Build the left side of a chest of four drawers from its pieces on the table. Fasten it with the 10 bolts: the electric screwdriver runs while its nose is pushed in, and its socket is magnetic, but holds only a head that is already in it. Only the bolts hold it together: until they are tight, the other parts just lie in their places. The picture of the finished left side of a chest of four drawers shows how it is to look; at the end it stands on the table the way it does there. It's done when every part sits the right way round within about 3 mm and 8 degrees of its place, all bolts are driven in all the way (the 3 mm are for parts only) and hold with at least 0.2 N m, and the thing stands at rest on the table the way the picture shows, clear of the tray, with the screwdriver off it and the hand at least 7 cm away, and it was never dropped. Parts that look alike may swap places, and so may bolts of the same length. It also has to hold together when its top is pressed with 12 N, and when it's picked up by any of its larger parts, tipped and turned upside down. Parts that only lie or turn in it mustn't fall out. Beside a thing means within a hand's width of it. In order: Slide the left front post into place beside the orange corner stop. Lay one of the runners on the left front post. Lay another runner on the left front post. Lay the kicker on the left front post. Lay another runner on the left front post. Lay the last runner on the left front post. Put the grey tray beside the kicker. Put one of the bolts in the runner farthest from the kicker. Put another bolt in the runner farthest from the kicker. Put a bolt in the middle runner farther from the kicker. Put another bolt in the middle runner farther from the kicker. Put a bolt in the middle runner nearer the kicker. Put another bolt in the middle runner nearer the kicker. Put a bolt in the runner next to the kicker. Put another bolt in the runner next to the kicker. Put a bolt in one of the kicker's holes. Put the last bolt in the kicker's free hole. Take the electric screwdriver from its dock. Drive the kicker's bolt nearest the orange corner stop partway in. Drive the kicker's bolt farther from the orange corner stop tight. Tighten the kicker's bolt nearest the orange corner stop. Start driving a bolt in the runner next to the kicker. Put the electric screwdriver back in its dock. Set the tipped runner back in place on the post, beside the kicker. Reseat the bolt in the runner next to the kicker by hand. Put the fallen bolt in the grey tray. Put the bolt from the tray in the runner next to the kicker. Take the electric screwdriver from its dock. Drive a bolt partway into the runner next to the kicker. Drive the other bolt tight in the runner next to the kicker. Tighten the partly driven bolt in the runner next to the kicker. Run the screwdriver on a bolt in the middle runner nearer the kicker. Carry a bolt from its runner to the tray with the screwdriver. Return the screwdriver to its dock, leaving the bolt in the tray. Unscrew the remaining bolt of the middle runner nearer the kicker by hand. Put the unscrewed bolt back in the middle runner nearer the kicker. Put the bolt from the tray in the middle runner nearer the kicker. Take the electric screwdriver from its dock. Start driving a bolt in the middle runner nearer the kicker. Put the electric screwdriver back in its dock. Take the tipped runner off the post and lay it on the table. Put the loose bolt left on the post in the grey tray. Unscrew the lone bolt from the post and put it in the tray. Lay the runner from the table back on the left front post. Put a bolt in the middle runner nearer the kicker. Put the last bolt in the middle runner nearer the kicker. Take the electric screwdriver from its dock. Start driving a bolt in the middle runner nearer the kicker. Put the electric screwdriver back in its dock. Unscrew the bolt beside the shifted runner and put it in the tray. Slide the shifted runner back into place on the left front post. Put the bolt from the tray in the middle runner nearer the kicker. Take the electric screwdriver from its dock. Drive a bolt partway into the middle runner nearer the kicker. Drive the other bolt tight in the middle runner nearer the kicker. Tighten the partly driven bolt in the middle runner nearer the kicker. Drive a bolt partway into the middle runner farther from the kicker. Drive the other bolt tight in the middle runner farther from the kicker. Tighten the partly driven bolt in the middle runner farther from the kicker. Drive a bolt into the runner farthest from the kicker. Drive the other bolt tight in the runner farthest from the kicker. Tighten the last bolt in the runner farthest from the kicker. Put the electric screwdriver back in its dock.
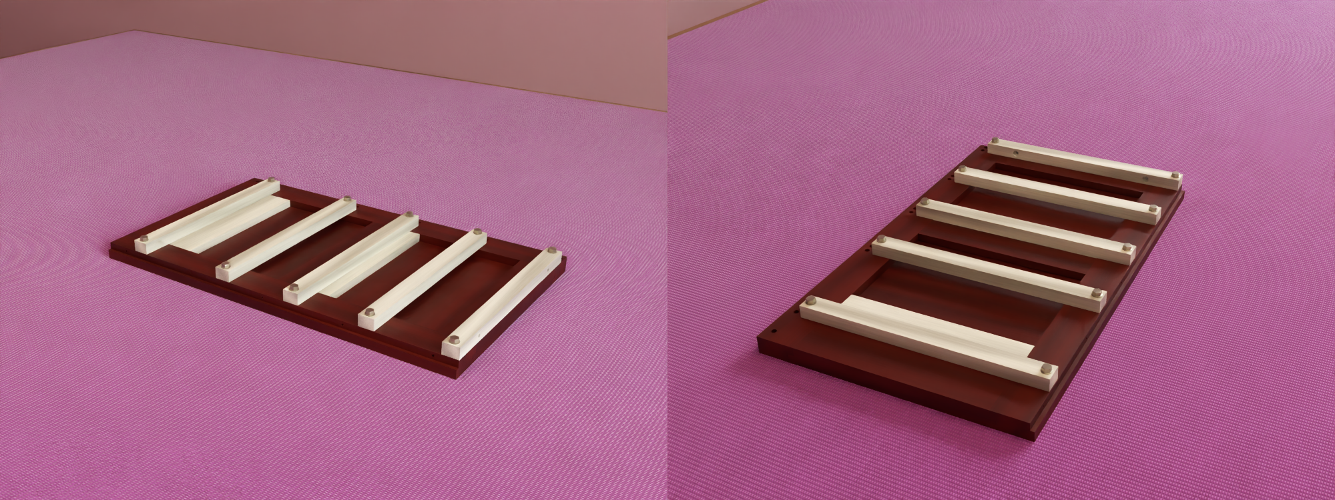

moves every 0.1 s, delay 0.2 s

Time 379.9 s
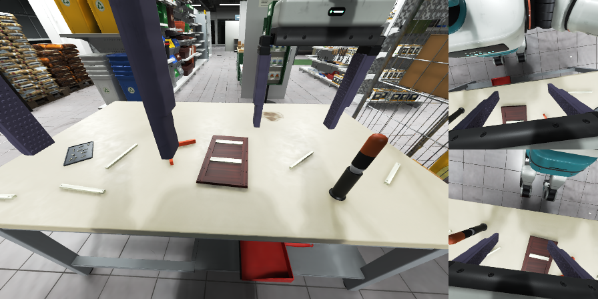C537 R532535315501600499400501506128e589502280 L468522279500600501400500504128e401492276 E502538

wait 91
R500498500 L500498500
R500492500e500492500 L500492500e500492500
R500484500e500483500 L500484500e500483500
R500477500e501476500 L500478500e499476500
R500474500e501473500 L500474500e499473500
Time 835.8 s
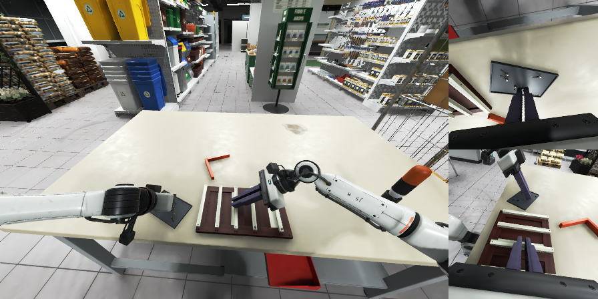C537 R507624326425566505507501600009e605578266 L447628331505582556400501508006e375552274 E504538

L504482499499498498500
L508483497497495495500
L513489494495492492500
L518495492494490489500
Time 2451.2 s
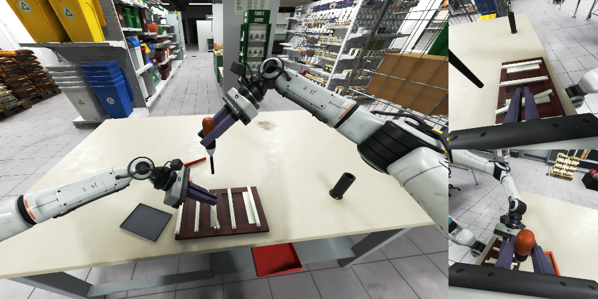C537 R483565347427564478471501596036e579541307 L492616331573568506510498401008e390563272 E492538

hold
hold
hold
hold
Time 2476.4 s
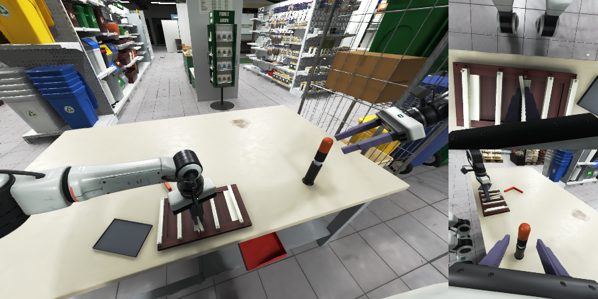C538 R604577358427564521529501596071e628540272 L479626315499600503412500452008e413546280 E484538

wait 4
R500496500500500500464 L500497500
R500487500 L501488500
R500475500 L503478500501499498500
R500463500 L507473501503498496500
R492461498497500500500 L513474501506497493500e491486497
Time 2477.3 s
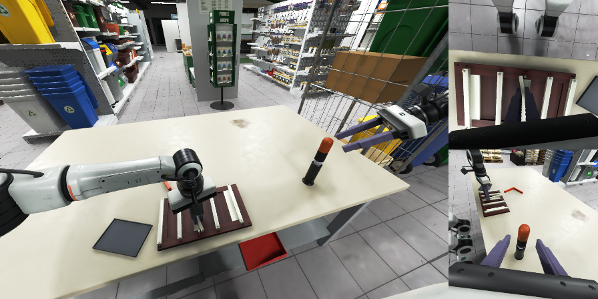C538 R604574358427564522529501596056e628539273 L479624315499600502412500452008e413544280 E484538

R475475493491500499500 L520481502509495490500
R459489490487500499500 L524486502511494488500
R453495488484500498500 L525489503511493486500
R451497486483500498500 L526488503511493485500
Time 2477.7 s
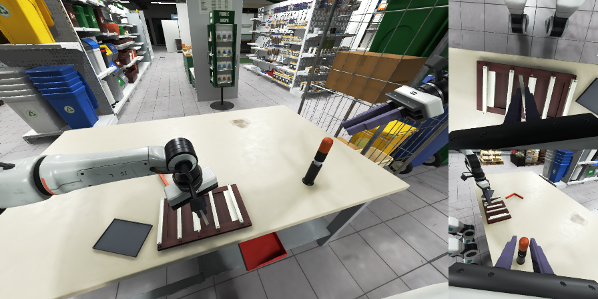C538 R599560356427566518529506596035e627538276 L484613315508599511416513448008e409539278 E484538

R450498486483501498500 L525488502511494485500
R451498486484501497500 L526487501511494485500
R451497487484500497500 L526487502511494485500
R451500487484501497500e485499521 L525487502510495485500
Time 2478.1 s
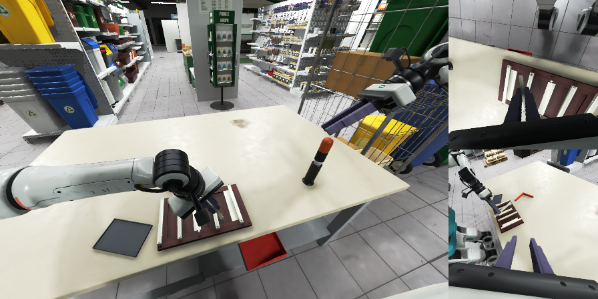C538 R578559351429571501530529591035e624538281 L495608316527592529427539444008e404542276 E484538

R453507487484501496500 L523488502510495485500
R455514487485501496500 L520489501508496487500
R457522488486501495500 L515492500506497491500
R459526489487501495500 L509495501504498494500
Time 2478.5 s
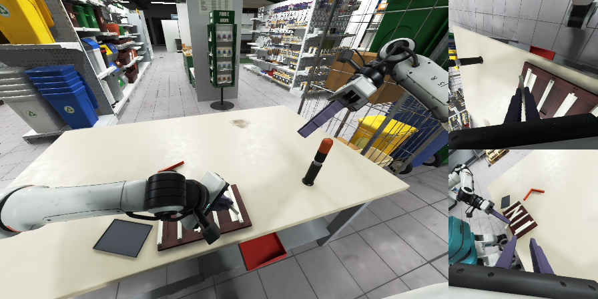C538 R555561347434573484533548582035e617541292 L504605317542578546444562445008e401551273 E484538

R460527489487501495500 L504498500
R460528489487501495500 L501500500
R459528489488501494500e477507518
R459528488488501494500
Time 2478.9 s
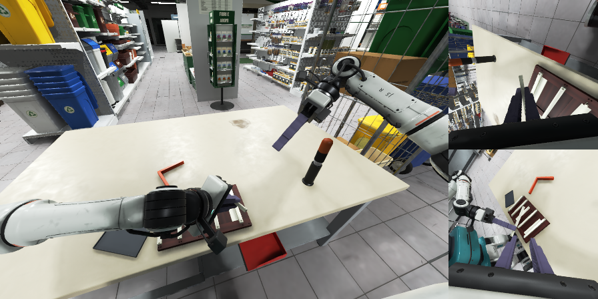C538 R536572342439573469538561570035e609545299 L508602317548571552452571448008e401556271 E484538

R459526489488501494500
R462525489489500494500
R468524489492500495500
R475521488495501496500
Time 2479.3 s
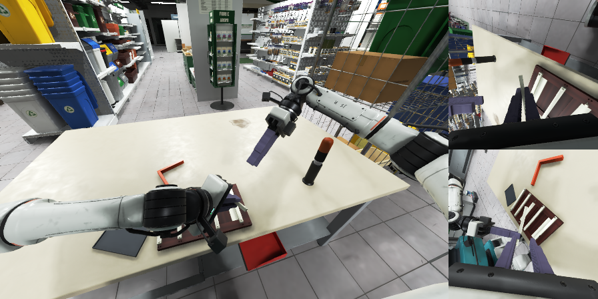C538 R520581336445571457546569556035e598546305 L510600317549571551451571448008e402553272 E484538

R481518487
R485516488499500500500
R489514490
R493511493
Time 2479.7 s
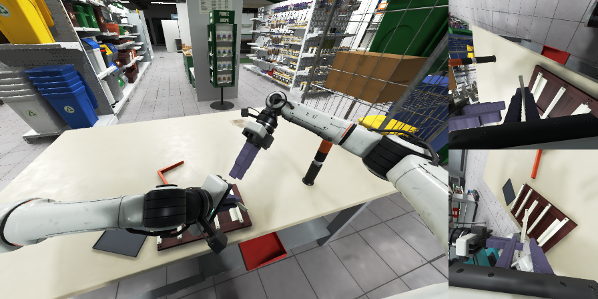C538 R508591331449570450550571550035e591551308 L510600316549571551451571448008e402553272 E484538

R497505497
hold
R500500500
hold
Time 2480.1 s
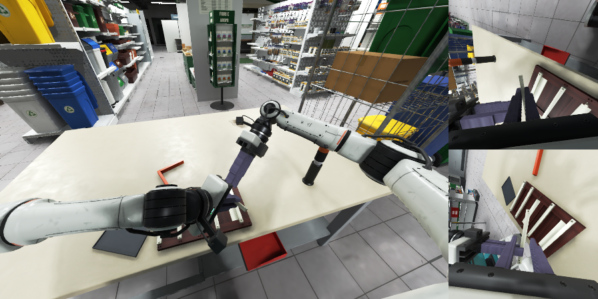C538 R505595328449570450550571549035e590553308 L510600317549571551451571448008e402553272 E484538

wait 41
R501499501 L500500500499499499500
R503497502 L499499501497497496500
R504494504 L498498503494494494500
R506492506 L498498503491491491500
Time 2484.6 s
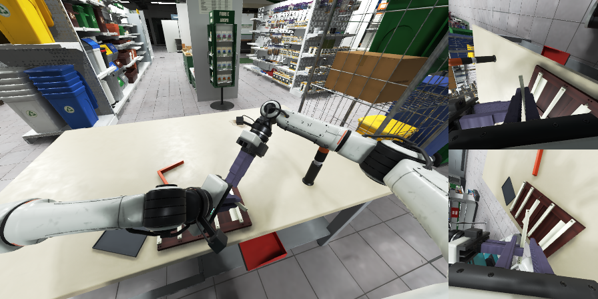C538 R505595328449570450550571549035e590553308 L510600317549571551453571447008e402554272 E484538

R507490508 L498498503490490489500
R508488509 L497498504490489489500
R509486510 L498497505490489489500
R511484511 L498497504489489489500
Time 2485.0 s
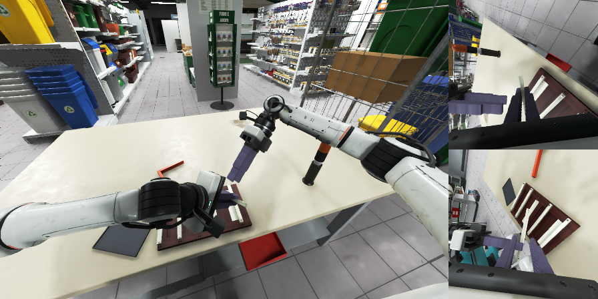C538 R508591331449570450550571549035e590551308 L509599318552571548470568433008e400556270 E484538

R511483512 L498498504489490489500
R511484512 L498498504489490489500
R512484511 L498497504489489489500
R512484511500500499500 L498498504489489489500
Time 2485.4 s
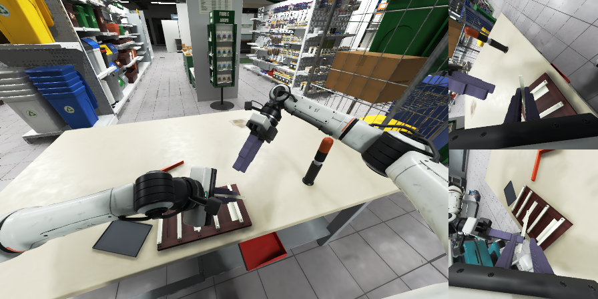C538 R512584336449570450550572549035e590548309 L508597321556570545493558419008e398560268 E484538

R509487509500501499500 L498498504489489489500
R506491506501502498500 L497498504489489489500
R503495502501504498500 L498499504488490490500
R500499498502505497500 L498499504488490490500e498503497
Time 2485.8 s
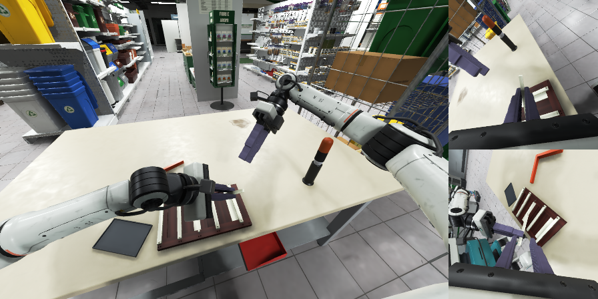C538 R517578340449570451551571549035e589544310 L506596323560568542516542411008e397564265 E484538

R498502495502506496500 L498498504488490490500
R496503493502507496500 L498499504488490490500
R496504492502508496500 L498500504487490490500
R496505492502508496500 L497499504487490490500
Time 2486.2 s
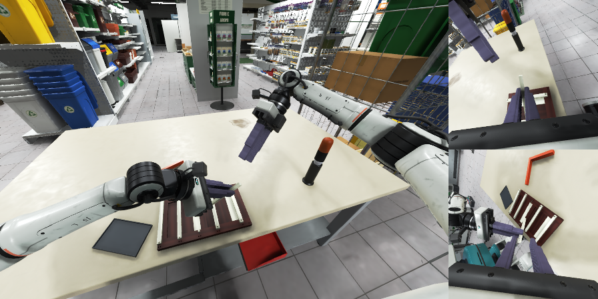C538 R517578339449574457558567546035e592543309 L505595325564566539535521409008e396566264 E484538

R496505493502507497500 L497499503487490490500
R496504493502507497500 L498500504487490490500
R496504493502508497500 L498500505487491491500
R496505492501508497500 L498500504487491491500
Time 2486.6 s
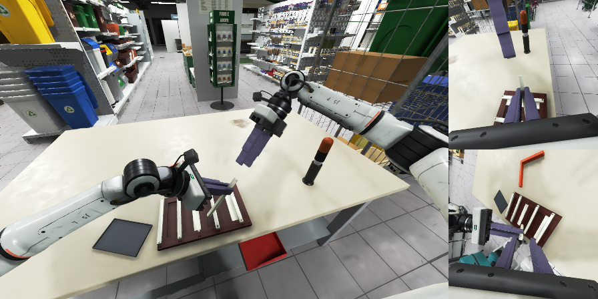C538 R515580335449579465567562541035e598543306 L504595327568564536550496413008e396569262 E484538

R496505492501507497500 L498501504487491491500
R496504492502507497500 L498501504486490491500
R496503493502508497500 L498501504486491491500
R496504493502508497500 L497501504486491492500
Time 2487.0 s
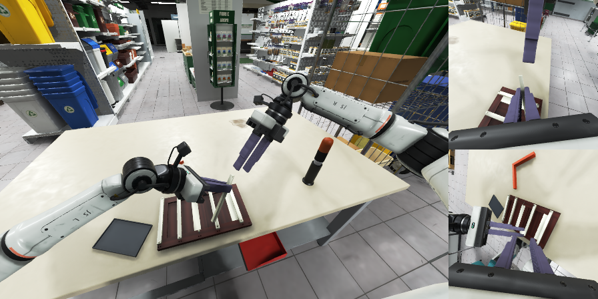C538 R513582332449582473574557534035e602543303 L502596329572562533559472424008e397572261 E484538

R496504493502507498500 L497501504486491492500
R496504493502507498500e507495496 L498501504486491492500
R496506494502506498500 L498501504485491492500e502503499
R495506495501505499500e502500498 L498501504485491492500
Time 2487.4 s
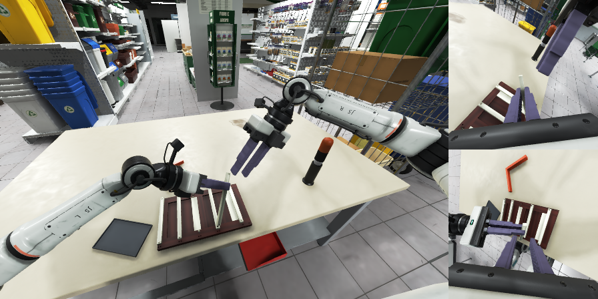C538 R511583329450585482580553527035e605543301 L501597331575559530563449442008e398574260 E484538

R495506495501504499500 L498501504486492492500
R496509496 L498505503485492492500
R495508498500501500500 L497502504485492492500
R495509498500501500500 L497502504485492493500
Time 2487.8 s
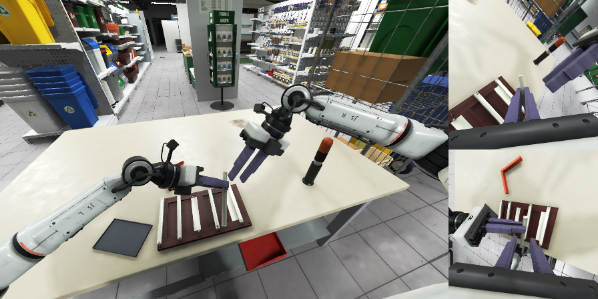C538 R509587327451586487583551522035e606542300 L500598333578556526562431464008e399576259 E484538

R495509498 L498502504485492493500
R495509499 L498503504484492492500
R495509499 L498503504485492493500
R495509499 L498502503486492493500
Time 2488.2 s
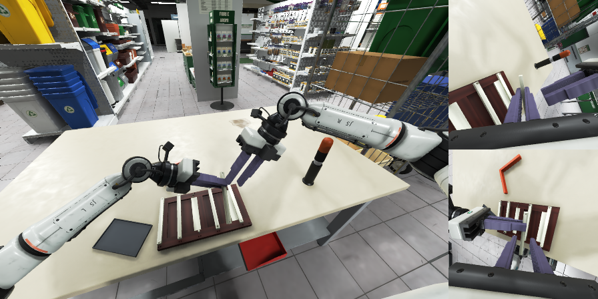C538 R506590326451586488583551522035e605543301 L498600335581553523557418489008e400577259 E484538

R496508498 L498502503488494495500
R497506499 L498502502492496496500
R498503500 L499500502495498498500
L499500501498499499500
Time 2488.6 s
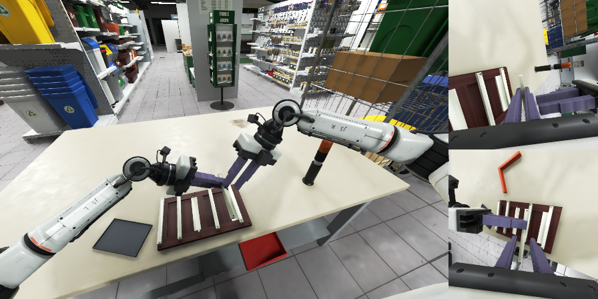C538 R505594325451586488583551522035e604545301 L497601336584550521549414512008e401579259 E484538

R500500500 L500500500
hold
hold
hold
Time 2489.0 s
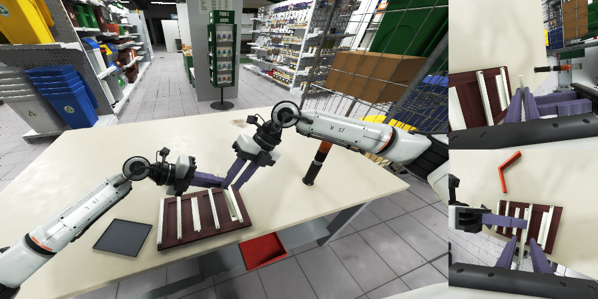C538 R504595325451586488583551522035e604545302 L497601336584550521547413515008e401579259 E484538

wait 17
R499503499
R495509498501500499500
R492513498
R491514498501499499500
R493513499
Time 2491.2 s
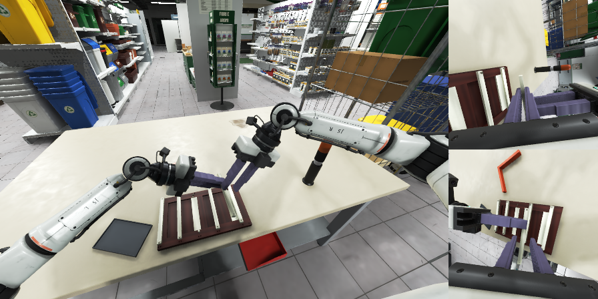C538 R503596325451587488584550522035e603546302 L497601336584550521548413515008e401579259 E484538

hold
hold
R500500500500500500466
R500500500
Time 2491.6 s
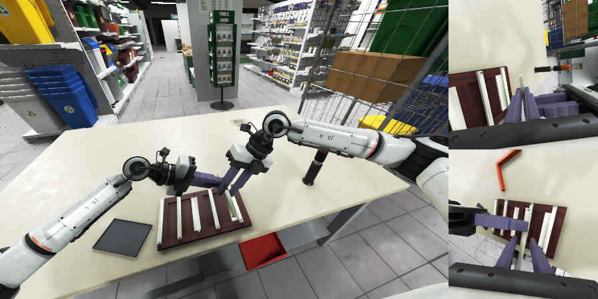C538 R500601324452587488584549523035e601548303 L497601336584550521548413515008e401579259 E484538

hold
hold
hold
hold
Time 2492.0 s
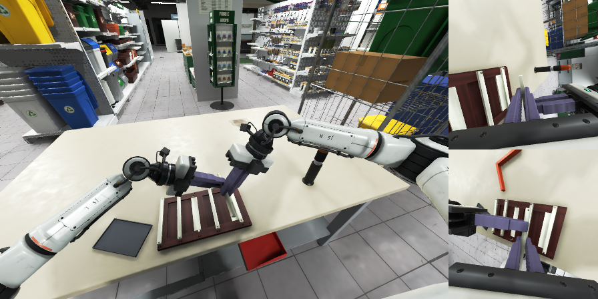C538 R500601324452587488584549523012e601548303 L497601336584550521548413515008e401579259 E484538

L500500500500500500522
hold
hold
hold
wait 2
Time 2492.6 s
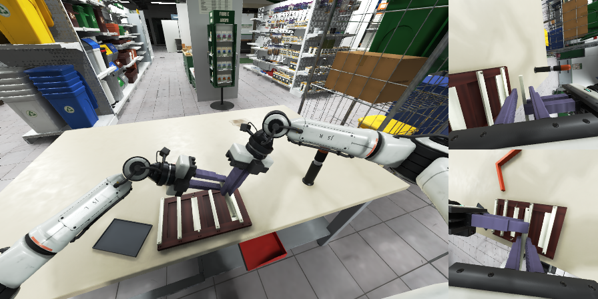C538 R501601325452587488584549523012e601548303 L497601336584550521548413515030e401579259 E484538

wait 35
L496498499
L489493497
L483488492500500499500
L483485483501500497500
R500499500500500501500 L491485473502500493500
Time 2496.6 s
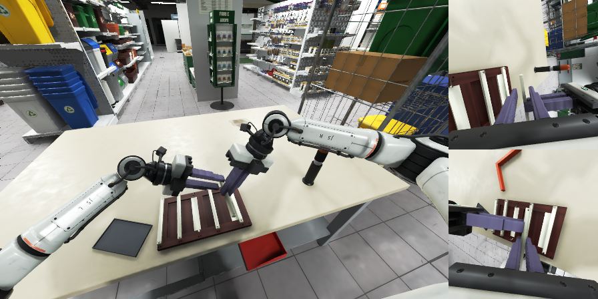C538 R500601324452587488584549523012e601548303 L494599335584550521547413515030e399578258 E484538

R499497500499500504500 L505488463503500488500
R498496500497500509500 L515490456504500485500
R497494500496500513500 L518491454504500484500
R497492500495500516500 L518491454504501484500
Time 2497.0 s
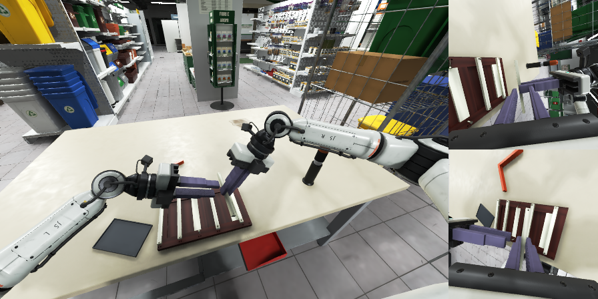C538 R500600325449585487582553523012e602548303 L492594322590538523536407512030e392581247 E484538

R496491500495500518500 L518491454505501484500
R496490501495500518500 L519491457504500484500
R497490501495501518500 L521491462504500486500
R498490501494501518500 L526493473503500489500
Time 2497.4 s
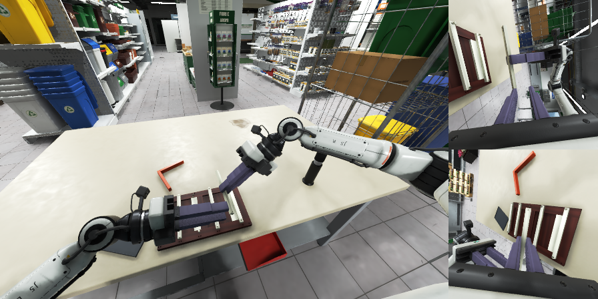C538 R499597324430569482566573518012e608552297 L500590302596514525513401505030e390591229 E484538

R498490501494500518500 L533496491502501494500
R498490502495500518500 L539499504
R498490501495500518500 L541500510
R499490500495500518500 L540501510499500500500
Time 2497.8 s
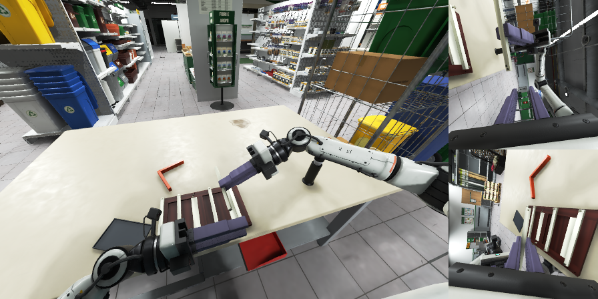C538 R498592325414546478544589512012e612557292 L512588294597500525500400502030e397599220 E484538

R499489500495500518500 L538501511
R499489501495500517500 L533500510
R499490501495500516500 L525500508
R500492501496499514500 L515501505
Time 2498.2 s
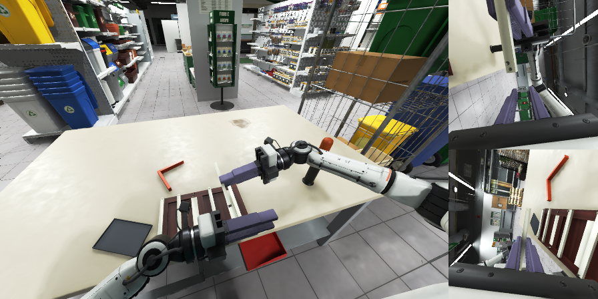C538 R498587325405519476519598505012e612565288 L530588298597500524499400502030e408602232 E484538

R500494501497500510500
R500496500498500506500
hold
L500500500
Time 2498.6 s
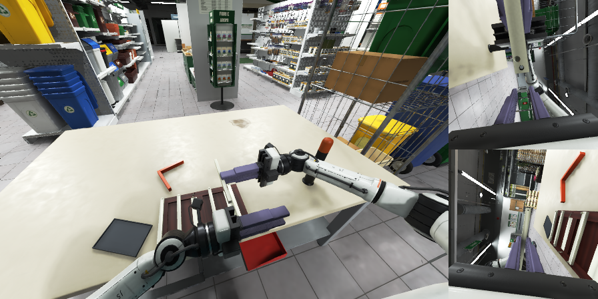C538 R498584326403501475501600500012e609571286 L535588299597500525500400503030e413603237 E484538

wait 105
E501500
E516500
E542500
E567500
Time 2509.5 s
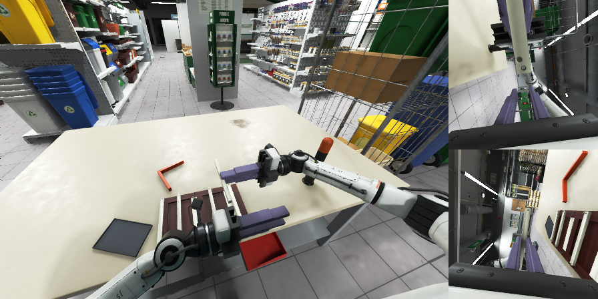C538 R498584326403499475499600499012e609572286 L535588299597500525500400503030e413603237 E484538

E575500
E560500
hold
hold
